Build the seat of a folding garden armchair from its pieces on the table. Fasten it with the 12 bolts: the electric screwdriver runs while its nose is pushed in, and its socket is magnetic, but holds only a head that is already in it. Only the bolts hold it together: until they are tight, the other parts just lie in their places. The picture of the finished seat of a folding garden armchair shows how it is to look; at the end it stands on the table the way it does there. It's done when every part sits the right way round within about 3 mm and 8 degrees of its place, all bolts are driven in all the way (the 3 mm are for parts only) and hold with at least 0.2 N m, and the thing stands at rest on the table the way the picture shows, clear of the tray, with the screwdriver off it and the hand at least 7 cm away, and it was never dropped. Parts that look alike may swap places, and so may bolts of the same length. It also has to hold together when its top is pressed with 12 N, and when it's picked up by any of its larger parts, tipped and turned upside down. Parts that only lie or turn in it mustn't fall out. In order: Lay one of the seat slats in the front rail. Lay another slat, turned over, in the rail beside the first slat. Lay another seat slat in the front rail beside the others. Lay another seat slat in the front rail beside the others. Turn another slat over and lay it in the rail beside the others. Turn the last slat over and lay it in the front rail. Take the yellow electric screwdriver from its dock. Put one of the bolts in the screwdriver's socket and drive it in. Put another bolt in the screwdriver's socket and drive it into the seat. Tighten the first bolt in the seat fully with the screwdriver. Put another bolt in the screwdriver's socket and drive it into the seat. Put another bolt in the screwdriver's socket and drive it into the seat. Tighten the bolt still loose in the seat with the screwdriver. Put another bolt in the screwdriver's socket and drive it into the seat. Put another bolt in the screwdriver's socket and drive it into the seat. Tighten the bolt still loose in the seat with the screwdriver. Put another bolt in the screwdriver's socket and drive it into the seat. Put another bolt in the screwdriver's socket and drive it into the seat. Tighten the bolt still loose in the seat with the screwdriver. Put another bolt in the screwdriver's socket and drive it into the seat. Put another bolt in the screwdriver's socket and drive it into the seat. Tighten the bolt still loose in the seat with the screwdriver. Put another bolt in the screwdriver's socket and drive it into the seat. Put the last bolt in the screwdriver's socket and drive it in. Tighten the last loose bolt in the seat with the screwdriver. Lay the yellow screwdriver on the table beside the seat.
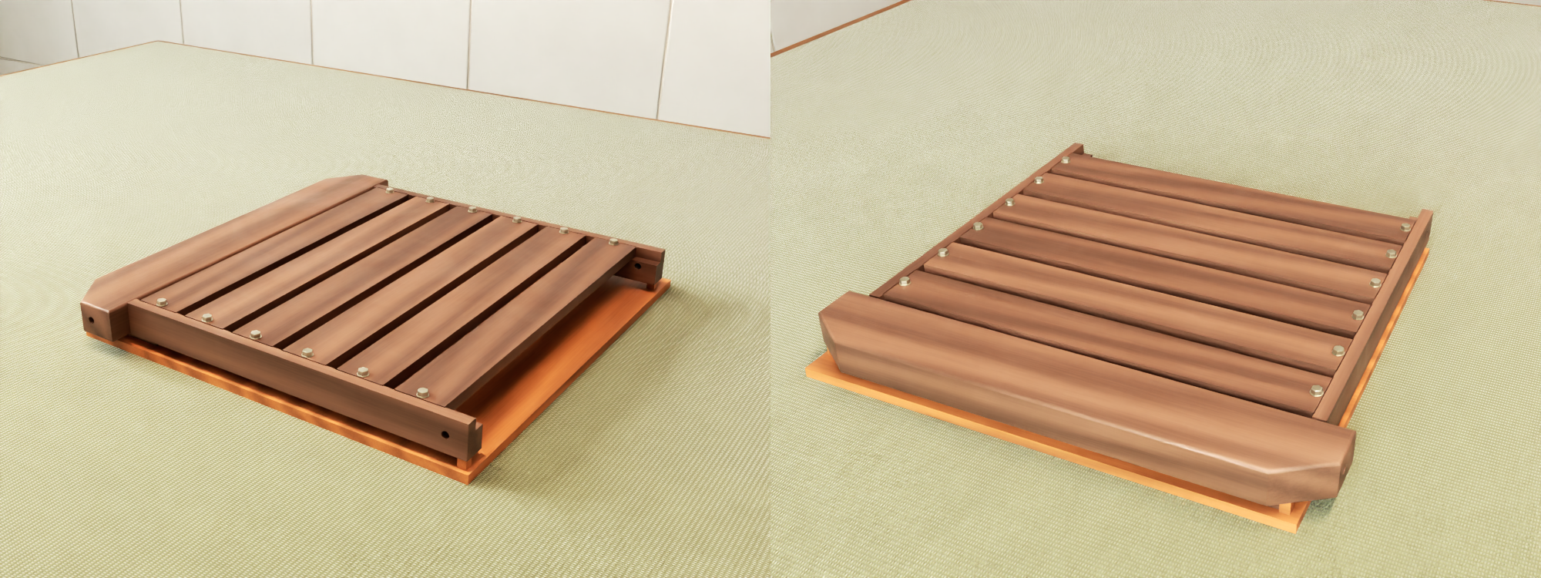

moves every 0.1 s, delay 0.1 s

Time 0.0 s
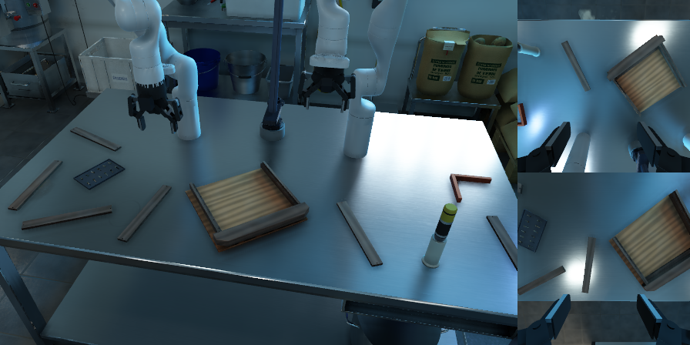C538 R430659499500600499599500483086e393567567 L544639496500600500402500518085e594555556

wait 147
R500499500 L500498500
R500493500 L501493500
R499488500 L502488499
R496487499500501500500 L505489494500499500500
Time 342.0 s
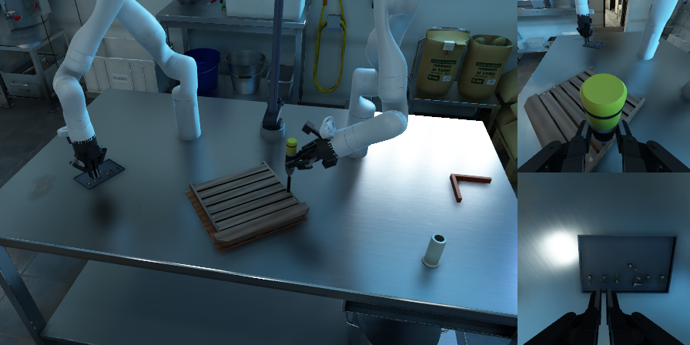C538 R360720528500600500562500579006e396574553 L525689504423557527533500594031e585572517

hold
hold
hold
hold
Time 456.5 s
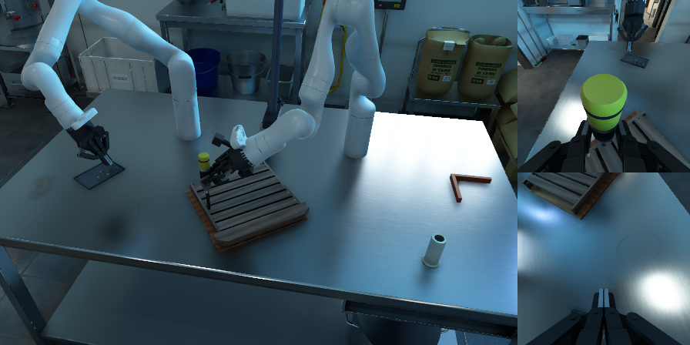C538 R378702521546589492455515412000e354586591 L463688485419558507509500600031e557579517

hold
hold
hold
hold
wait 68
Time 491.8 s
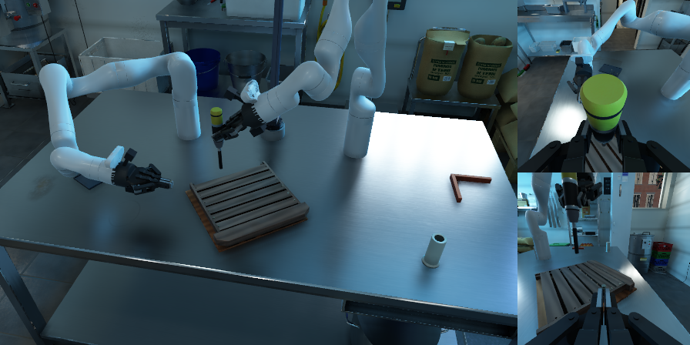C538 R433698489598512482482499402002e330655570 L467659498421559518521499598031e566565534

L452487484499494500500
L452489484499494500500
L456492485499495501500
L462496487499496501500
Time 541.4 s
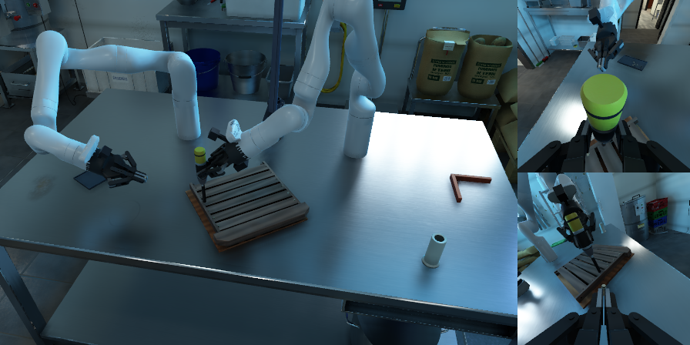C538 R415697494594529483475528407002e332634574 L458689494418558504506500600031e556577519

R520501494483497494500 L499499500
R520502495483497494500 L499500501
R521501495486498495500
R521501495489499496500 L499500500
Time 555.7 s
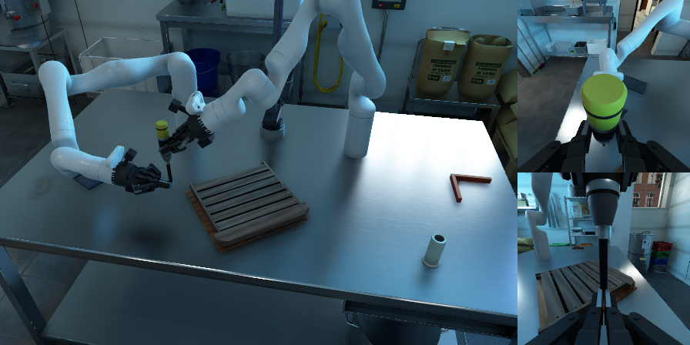C538 R433698489598513482482499402002e331653570 L436664489419558508510500599031e548575528

L500501500
hold
hold
hold
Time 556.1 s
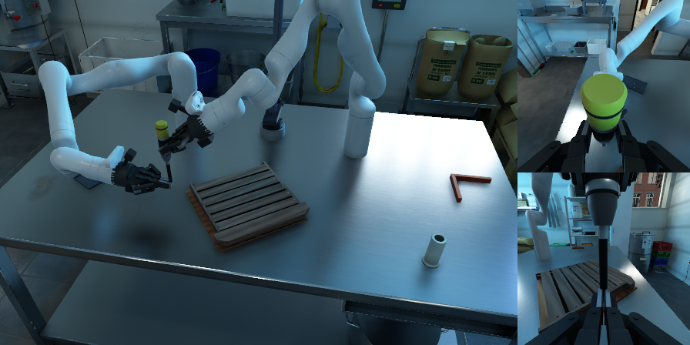C538 R433698489598513482482499402002e331653570 L436664489419558508510500599031e548575528

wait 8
R500500500500500500514
R500500500500500500505
hold
hold
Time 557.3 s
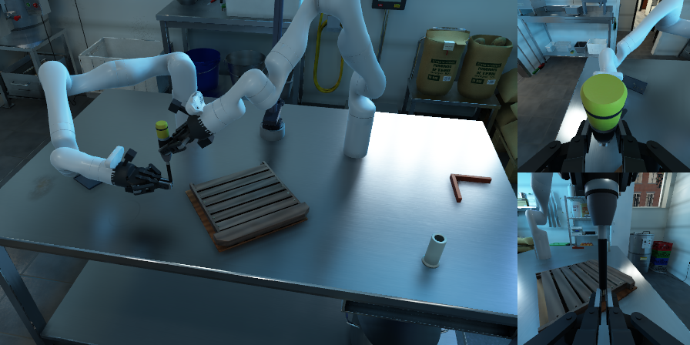C538 R433698489598513482482499402019e331653570 L436665489420559509511500599031e548576528

hold
hold
hold
hold
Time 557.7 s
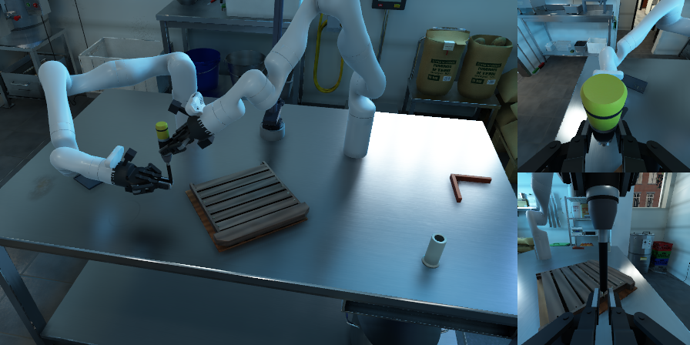C538 R433698489598513482482499402011e331653570 L436665489419559508510500599031e548575528

hold
R500500500 L500496499
L499494499
L499490500
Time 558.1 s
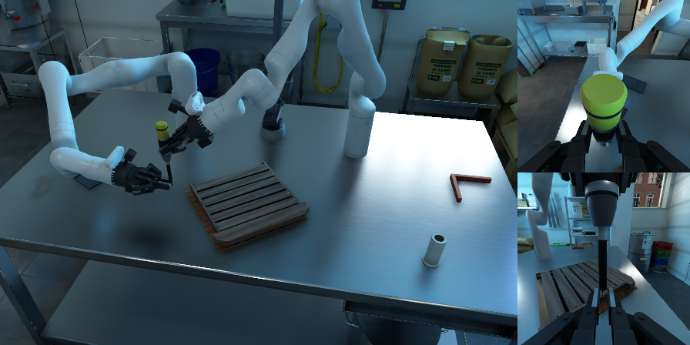C538 R433698489598513482482499402011e331653570 L436664489419558509510500599031e548575528

L500488500
R497499501 L501486500
R494499502 L502485499
R489496502 L502485501
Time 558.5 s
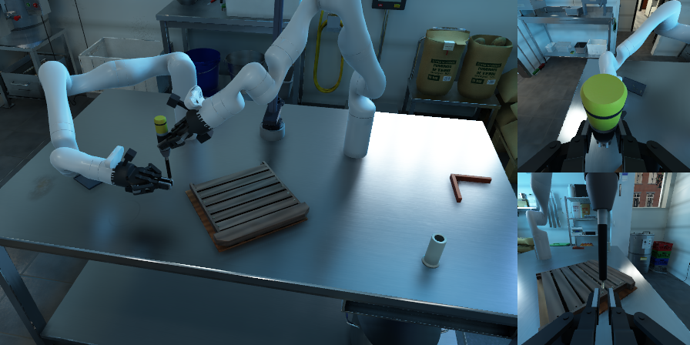C538 R432698489598513482482499402011e330652571 L436659489419558508510500599031e549573530

R487493502 L504485502
R484492502503500500500 L515490506500502500500
R483494504507501500500 L528497511500504500500
R482495505513503501500 L539505514500505500500
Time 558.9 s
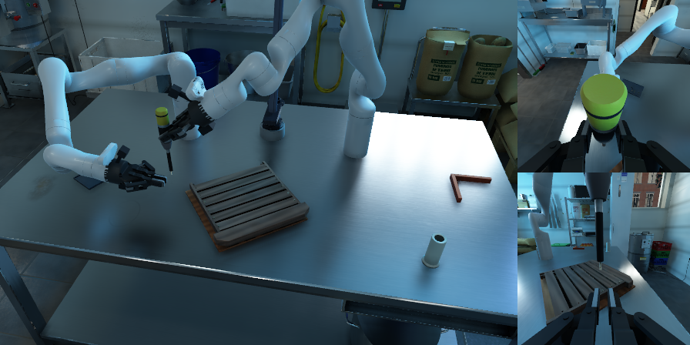C538 R426695490597513482482502402011e330648573 L440654491420559510512500599031e554570533

R483496506517503502500 L542507518500506500500
R485497507518503502500 L545509519500507500500
R486498507518504502500 L545509519501508500500
R487499508518505502500 L546510519501508500500e517494503
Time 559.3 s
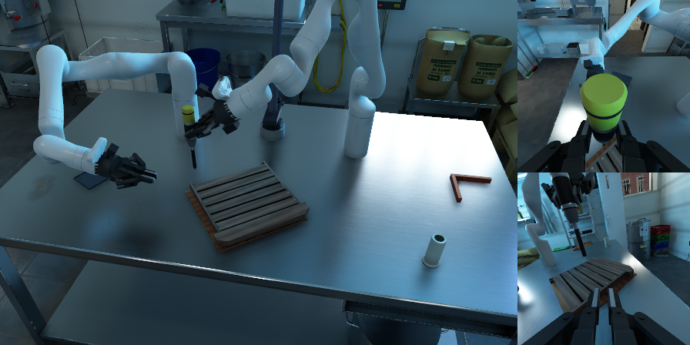C538 R419694493596520481476525406011e331637576 L458658498420558516521501598031e564565534

R488499507518505502503 L546510519501508500500
R488500507518506502500 L547512519500508499500
R489500507517506502497 L548513520500509499500
R490501508517506502500 L548513521501509500500
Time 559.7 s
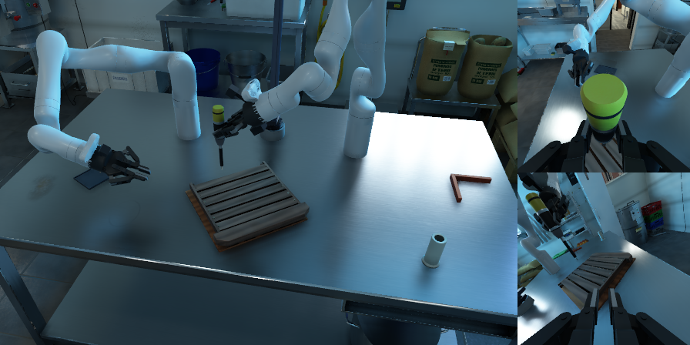C538 R414694496594528479468548418014e333626578 L478662506423559525531501595031e571563536

R490502508518506502500 L547512521501508500500
R491503508518507502500 L545511521501508499500
R491503508517507502500 L545512520501508499500
R491503508516508502500 L545515519501508500500
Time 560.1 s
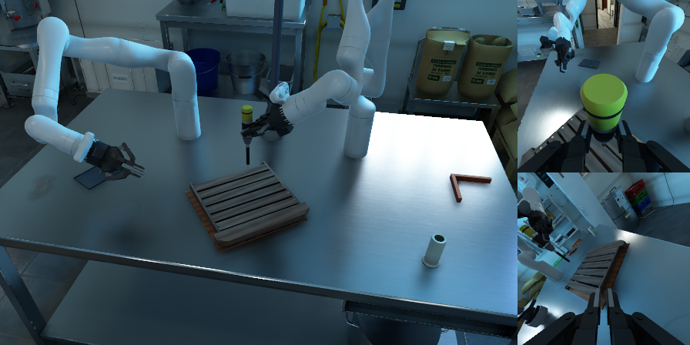C538 R410695499591536479459566437008e337616579 L497667515426559534542500591031e577562536

R491502508516508502500 L543518519500507500500
R491502508517509501500 L535523515500506499500
R492503508517509501500 L525525509501505499500
R491503508516509501500 L514524504
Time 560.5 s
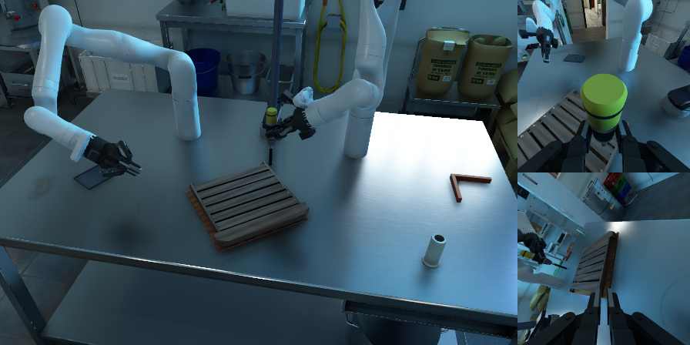C538 R406696503587543477451578460008e341607580 L513675522430559540550501587031e581564531

R492502508516509501500 L506519503
R491502508516510502500 L501513501
R492503507516510502500 L500507500
R491503507515510501500 L500503500
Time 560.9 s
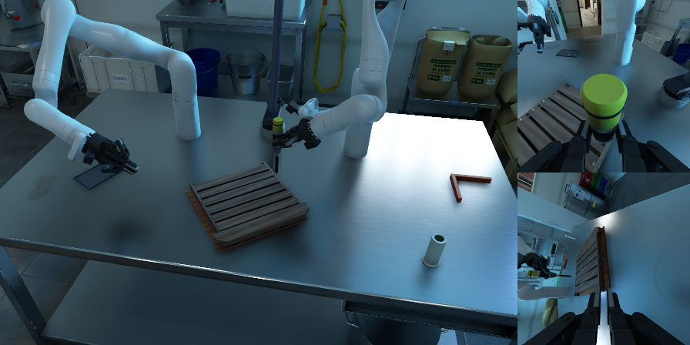C538 R402697506583551476446583487008e346599580 L515682522430558542551500586031e580567526

R492503508515511501500 L500501500
R491502508515511501500
R493502507515511501500
R492502507514512501500
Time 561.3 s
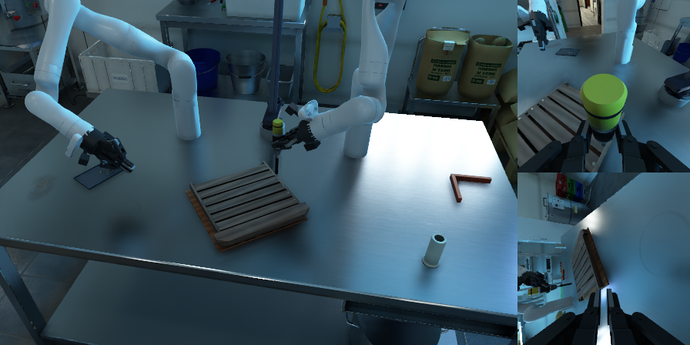C538 R399698509578557475445582514008e351593580 L515683522431559542551500586031e580567525

R492501507514512501500
R492502508514513501500
R493502508514513501500
R492504508513513501500
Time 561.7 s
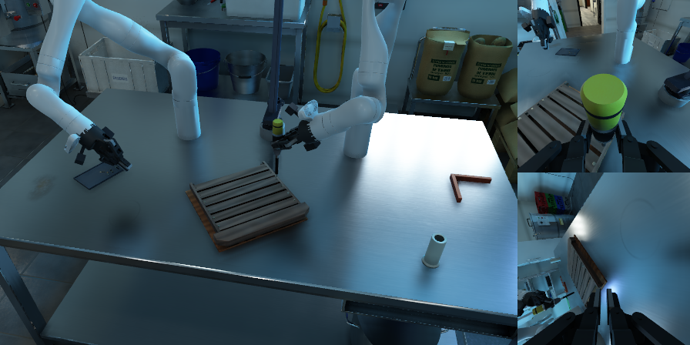C538 R395699512573563473449576541008e357586580 L515683522431559542551500586031e580567525

R492504508513513501500
R491503507513514501500
R492502507513514501500
R493503507512514501500
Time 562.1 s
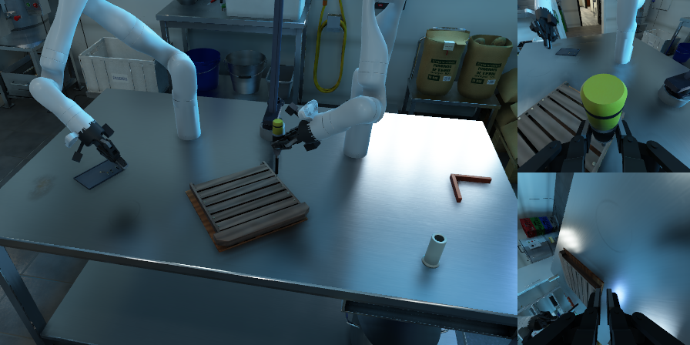C538 R392701515567569472459565564008e363581579 L515683522431559542551500586031e580567525

R492503507512514500500
R492503507511514500500
R492502507511515501500
R492503508511515501500
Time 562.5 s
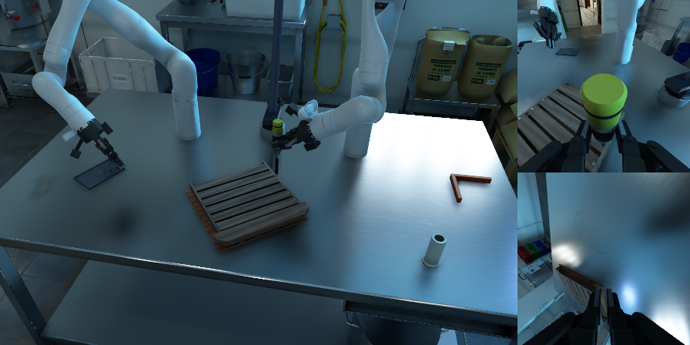C538 R388702518560574471475553581008e368577579 L515683522431559542551500586031e580567525

R491503509511515500500
R490503509510516500500
R490503508510516500500
R490503508510516500500
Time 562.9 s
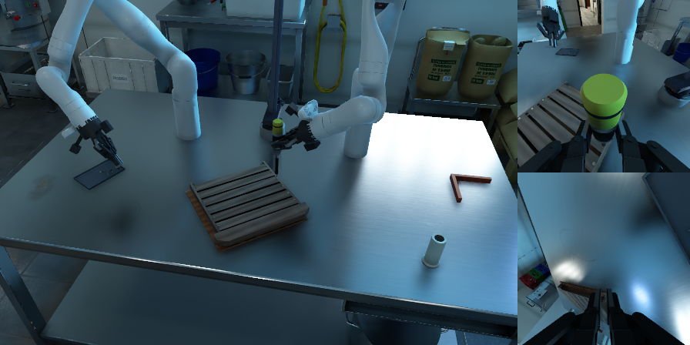C538 R384703522553579469495539592008e373574579 L515683522431559542551500586031e580567525

R491503508510516500500
R491503508509516501500
R492502507508516501500
R492503508508517500500
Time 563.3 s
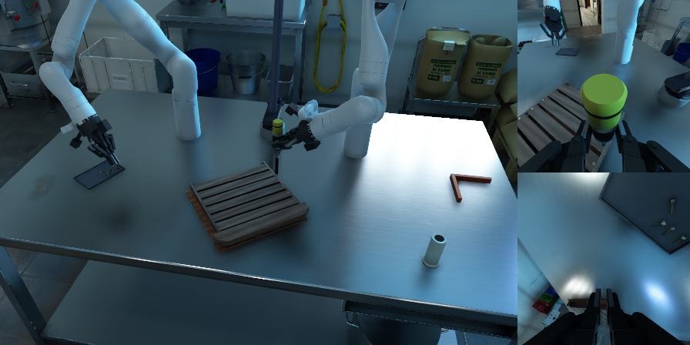C538 R380705525546583469518526595008e377571579 L515683522431559542551500586031e580567525

R491502508508517500500
R492502509508517500500
R491502509507517500500
R490503509506518500500
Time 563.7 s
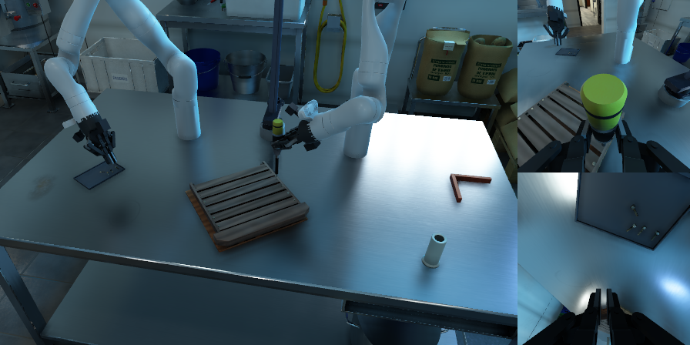C538 R377706529538587468541516590008e382568579 L515683522431559542551500586031e580567525

R490504509506518500500e505496503
R490505509506518500500
R489506509506518500500
R490507509505518499500
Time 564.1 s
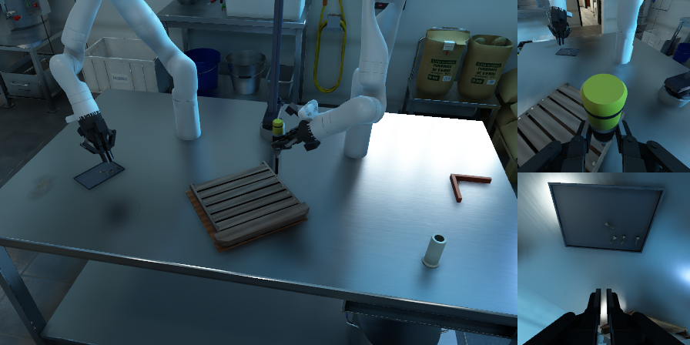C538 R372708533529589466564508577008e384567579 L515683522431559542551500586031e580567525

R490508510505518499500
R491510509505518500500
R493511507504517500500
R495512505503516500500
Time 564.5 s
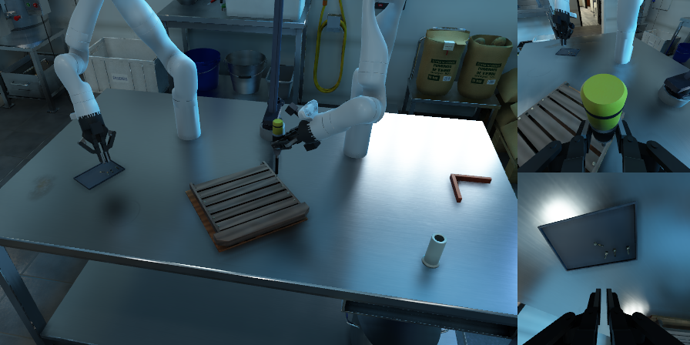C538 R368711536521592466582503558008e384567579 L515683522431559542551500586031e580567525

R498513504502513500500
R499513501501508500500
R499514500501504500500
R499511500
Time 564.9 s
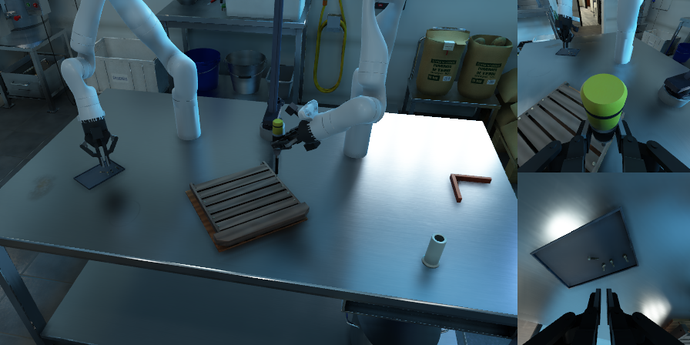C538 R367717538516592465590501544008e380570577 L515683522431559542551500586031e580567525

R501507500
R500503500
hold
hold
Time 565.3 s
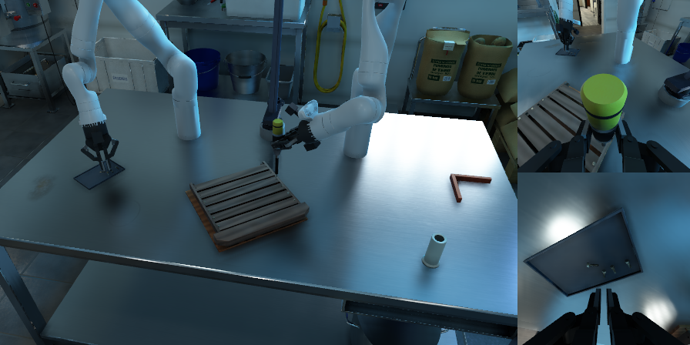C538 R367720538516593466590501543008e379571577 L515683522431559542551500586031e580567525

hold
hold
hold
hold
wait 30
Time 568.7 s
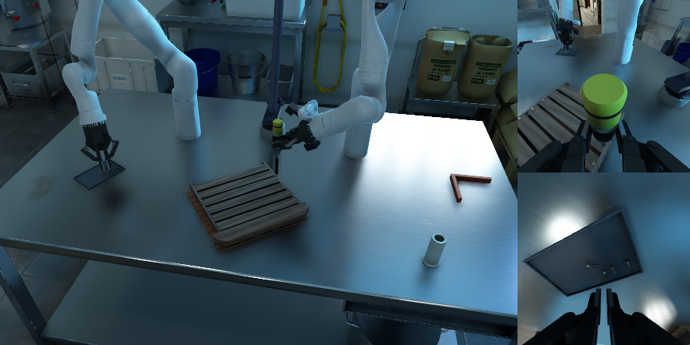C538 R367720538516593466590501543008e379571577 L515683522431559542551500586031e580567525

hold
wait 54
R500503502500499500500 L500500500
R500505503 L500501500
R500506504500499500500 L500503500
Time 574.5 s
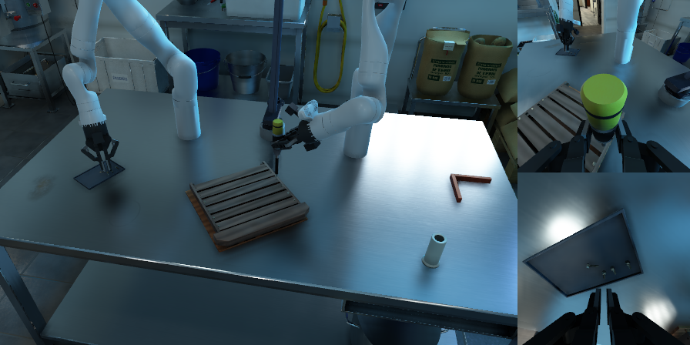C538 R367721538516593466590501544008e377571577 L515683522431559542551500586031e580567525

R499506502499498500500 L500503500
R499507502 L500503500
R499507501 L500503500
R500505501 L500503500
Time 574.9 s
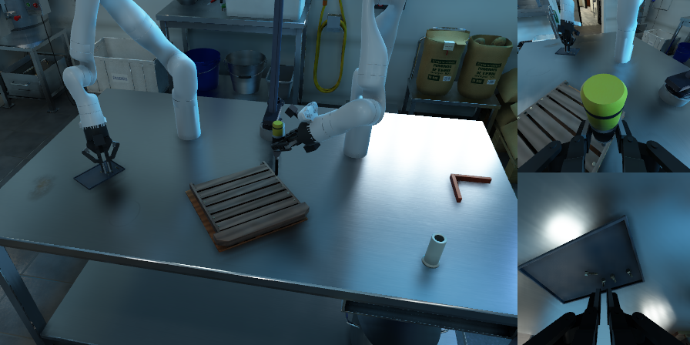C538 R367723539517592465589501546008e374573577 L515685522431559542551500586031e579568524

R500504501 L500502500
R500504501 L500501501
R500504501
R499503500 L499500500
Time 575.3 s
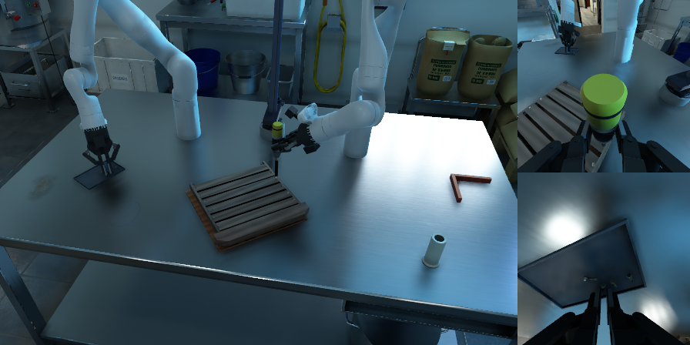C538 R367725539517592465589501546008e372575577 L515686523430559542551500586031e579568523

R499502500 L499499498
L501499498
R500502500 L502500498
L502500500
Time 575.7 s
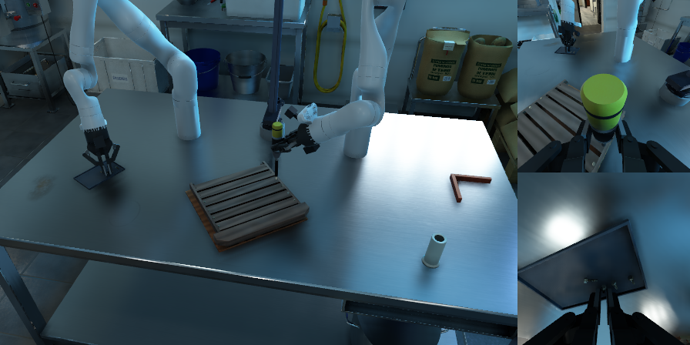C538 R366725539517592465589501546008e372575577 L515686522431559542551500586031e579568523

R500502500501500500495 L502500501
L501500502
L500500502
L498500501
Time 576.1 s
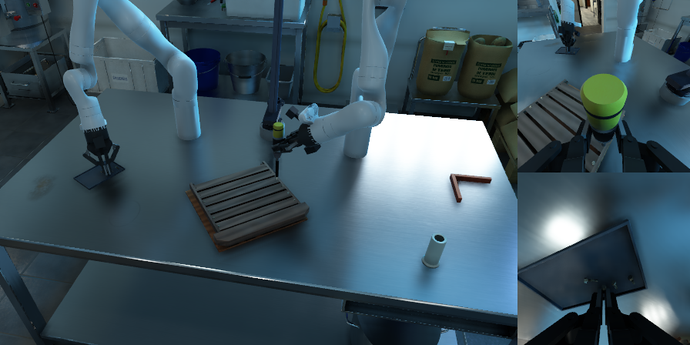C538 R366725539517593466589501546002e372575577 L515686523430559541551500586031e579568523

L497500500
L499500498
hold
L502500498
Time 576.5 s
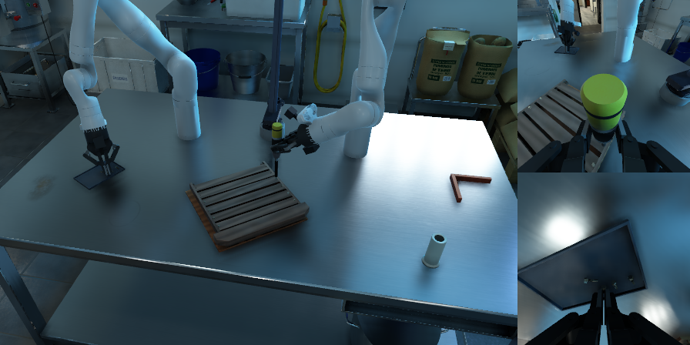C538 R366725539517593466589501546002e372575577 L515686522431559542551500586031e579569523

hold
L500500500
L499500502
hold
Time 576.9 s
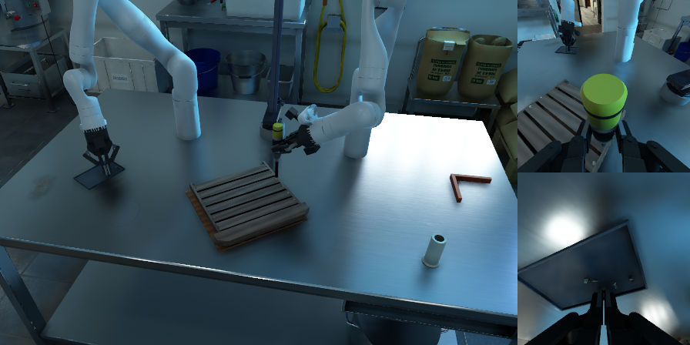C538 R366725539517593466589501546002e372575577 L515687522431559542551500586031e579569522

hold
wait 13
R500500500
R500498501 L500501499
R500495500 L500502500
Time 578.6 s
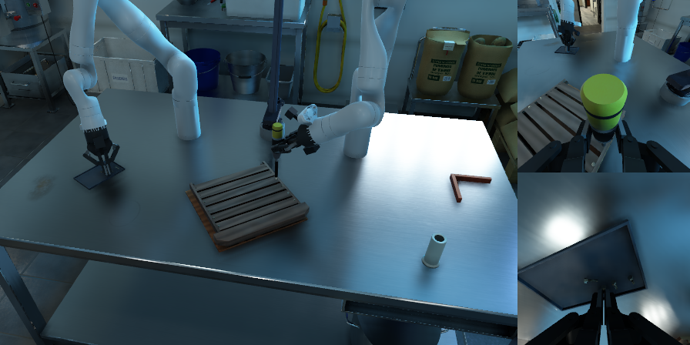C538 R366725539517593466589501546002e372575577 L515687523431559542551500586031e579569522

R499493498 L501502500
R496494496 L501501500
R492495495 L501501499
R489497491 L501501499
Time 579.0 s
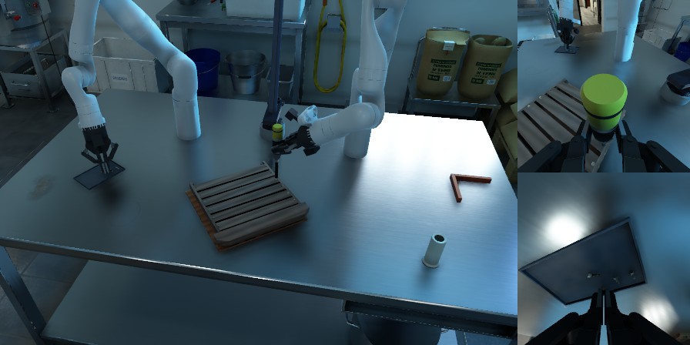C538 R365723538517593466589501546002e375573576 L515687522430559542551500586031e579569521

R486499488
R487502489 L501501498
R489503490 L501501498
R494504493 L501501498
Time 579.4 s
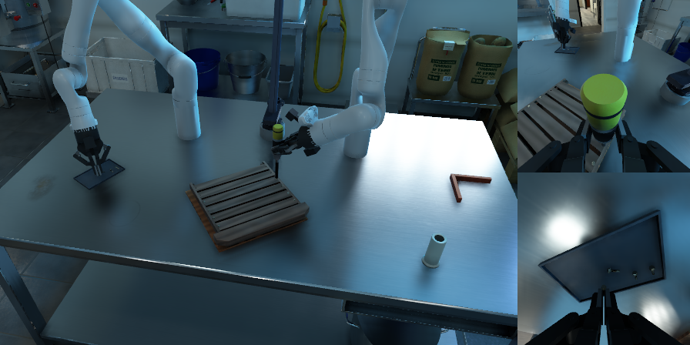C538 R360723534517593466589500546002e374575572 L515688522430558542551500586031e579570521

R496505496499500500500 L501500499
R499505498 L502500499
R500504499
R500502500
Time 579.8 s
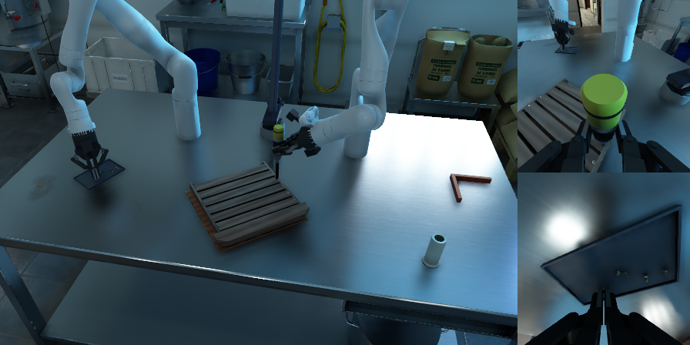C538 R359725532517592465589501546002e372577572 L516688522430558542551500586031e579570520

R501502501500500500514 L500500500
R500500501500500500503 L499500501
R500500500 L499501502
L500503502
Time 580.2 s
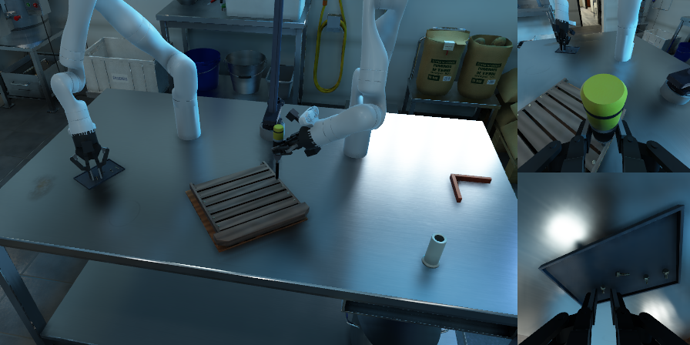C538 R359725533517592465589501546018e371577572 L515688522430558541551500586031e579569521

L501504501
R501499500 L501504500
R500497501
R500493500
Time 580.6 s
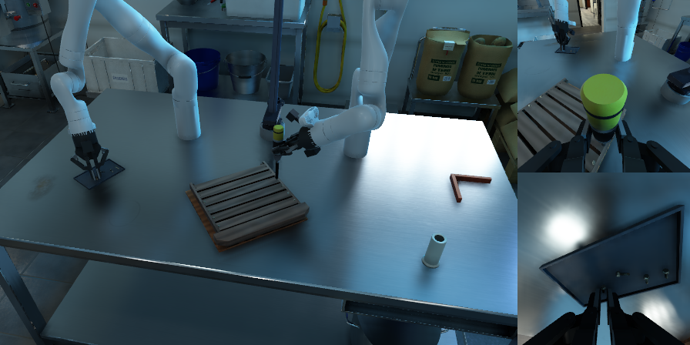C538 R359725533517592465589501546008e372577572 L516688522430558542551500586031e579570520

R499491500
R500490499502500501500
R500490500504500502500 L501503500
R502487498507500503500 L501504500
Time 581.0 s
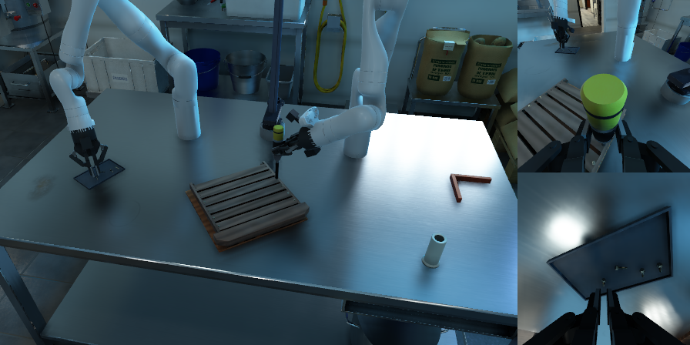C538 R359721532516593468589501546008e377574571 L516688522430558542551500586031e579570520

R502485499511500505500e542489474
R502482497513499506500e551491467
R502482496513500507500e553495466
R501486496513500507500e549500467
